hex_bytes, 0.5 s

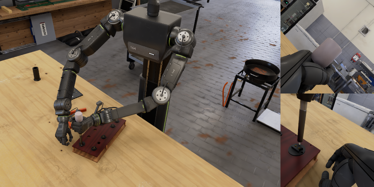R -288 1005 953, 36 93 -10, -26 0 -96, 2, tips 15 29 90, 15 50 92, 6 37 62, -8 34 55, -18 33 50. L -274 824 919, -100 -7 1, 0 11 99, 0, tips 30 -55 85, 17 -30 59, 4 -29 59, -8 -25 56, -18 -24 54. Base. Camera 1787, 4 57 82, 100 -8 0

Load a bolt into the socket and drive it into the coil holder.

800800800800800800F908008008008008008008008008008008008008008008007E181F7FC800800800FFF8008008007F780C7F580080080080E8008008127F67FF800800800
